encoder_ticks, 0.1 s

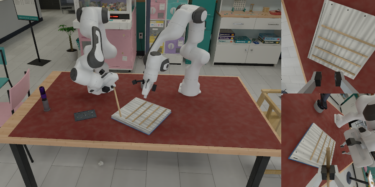R joints 3 8 0 124 42 90 -19, 480 -195 268, -54 63 -55, 13 71 69, 5. L joints 49 3 -8 142 7 21 -64, 448 15 193, 15 -19 -97, -97 15 -18, 26. Camera 1731 66 973, -86 -6 -51, -7 100 0
2083,2141,2054,3454,2520,3077,1826,5,2611,2087,1962,3668,2128,2284,1316,26

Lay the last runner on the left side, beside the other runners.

2102,2179,2089,3474,2588,3038,1681,0,2576,2068,1963,3655,2163,2283,1063,26
